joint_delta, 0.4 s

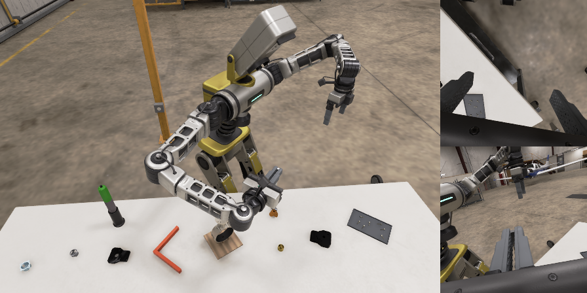R joints 89 82 -97 93 0 82 -98, 379 -268 337, -7 100 -1, 100 7 0, 6. L joints 124 46 -104 110 -65 92 -126, 389 175 315, 0 -1 -100, 14 99 -1, 110. Torso joints 392. Base. Camera 627 -810 944, -50 56 -65, 76 65 -3

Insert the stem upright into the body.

R499489501495500499500494 L501509499505499502502500 B500500365
